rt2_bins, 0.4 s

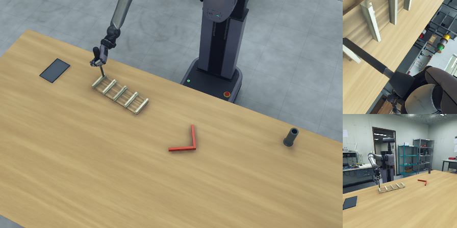R 644 -461 140, 62 -66 -42, 70 71 -8, 0, tips 12 39 100, 19 37 103, 4 29 97, -9 33 66. Base. Camera 1545 417 1552, -48 -23 -85, -42 91 -1

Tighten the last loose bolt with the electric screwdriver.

0 127 128 125 128 128 128 255 128 128 128 128 128 128 128 128 128 128 128 128 128 128 128
